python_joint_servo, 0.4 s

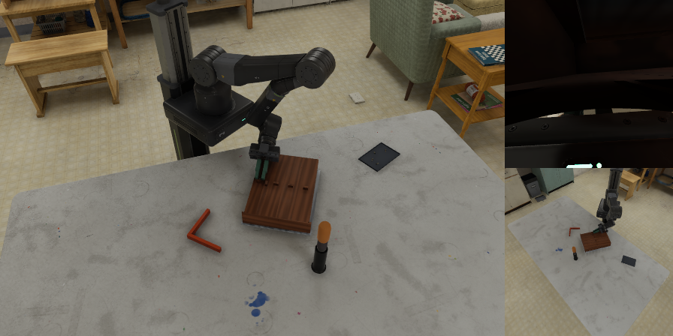R joints -13 82 129 -117 81 29, 398 -96 80, 48 -80 -37, 85 52 -1, 13. Torso joints 543. Base. Camera 1118 -838 1172, -50 49 -71, 72 69 -3
arm.servo_j([-0.222, 1.424, 2.251, -2.036, 1.405, 0.509])
arm.gripper.move(0.013)
torso.move(0.543)
base.move(0.000, 0.000, 0.000)

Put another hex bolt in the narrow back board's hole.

arm.servo_j([-0.227, 1.403, 2.265, -2.030, 1.400, 0.504])
